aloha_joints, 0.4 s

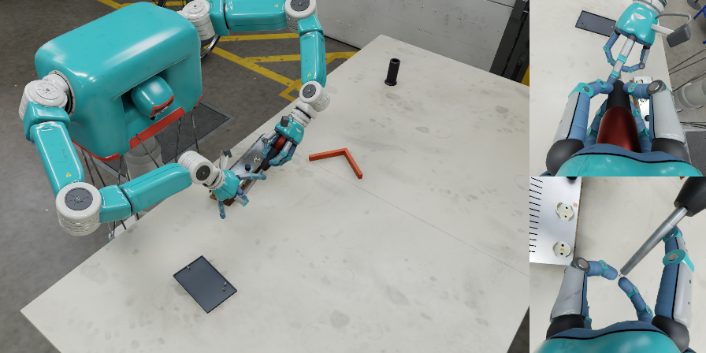R joints 67 39 -72 107 -117 49 -73, 457 -3 79, 24 56 -79, 92 -40 -1, 7, tips 0 -10 110, 77 0 121, 0 10 110, -84 0 118. L joints 91 56 -100 92 -22 43 -115, 476 91 163, -12 -77 -63, -59 -45 67, 23, tips 0 19 121, 17 0 122, 0 -17 121, -18 0 121. Torso joints 395. Base. Camera 1098 -713 1091, -45 56 -70, 78 63 0
[1.589, 0.982, -1.741, 1.614, -0.391, 0.746, -2.012, 0.18, 0.000, 0.019, 0.121, 0.017, 0.000, 0.122, 0.000, -0.017, 0.121, -0.018, 0.000, 0.121, 1.174, 0.689, -1.265, 1.860, -2.049, 0.863, -1.277, 0.06, 0.000, -0.010, 0.110, 0.077, 0.000, 0.121, 0.000, 0.010, 0.110, -0.084, 0.000, 0.118, 0.395, 0.000, 0.000, 0.000]

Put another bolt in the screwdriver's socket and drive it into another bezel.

[1.601, 1.037, -1.726, 1.608, -0.388, 0.811, -2.015, 0.06, 0.000, -0.001, 0.108, -0.015, 0.004, 0.099, -0.002, 0.013, 0.100, 0.015, 0.003, 0.097, 1.173, 0.690, -1.266, 1.860, -2.050, 0.863, -1.278, 0.05, 0.000, -0.010, 0.110, 0.081, 0.000, 0.119, 0.000, 0.010, 0.110, -0.086, 0.000, 0.117, 0.395, 0.000, 0.000, 0.000]
